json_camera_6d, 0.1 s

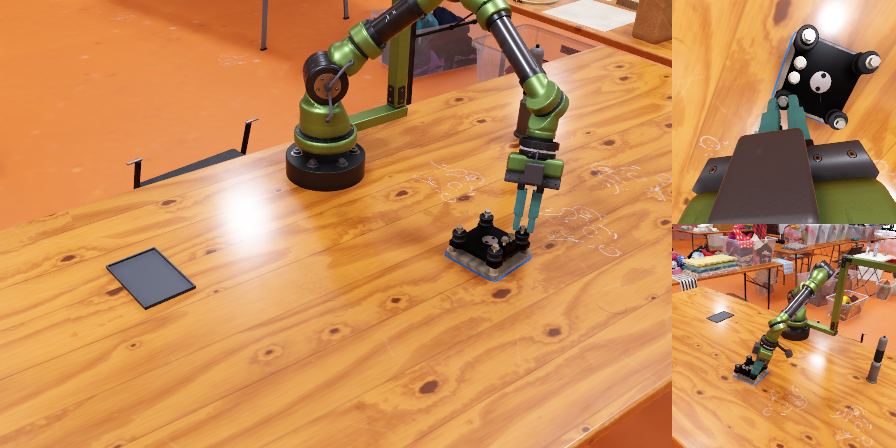R 336 0 1394, -13 97 22, -96 -18 22, 14. Camera 815, 1 -84 -54
{"arm": {"position": [0.336, 0.000, 1.394], "rotation": [-0.252, 0.182, -0.950, -0.959, -0.179, 0.220], "gripper": 0.014}}

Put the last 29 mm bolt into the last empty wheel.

{"arm": {"position": [0.337, -0.001, 1.393], "rotation": [-0.253, 0.182, -0.950, -0.959, -0.177, 0.221], "gripper": 0.029}}
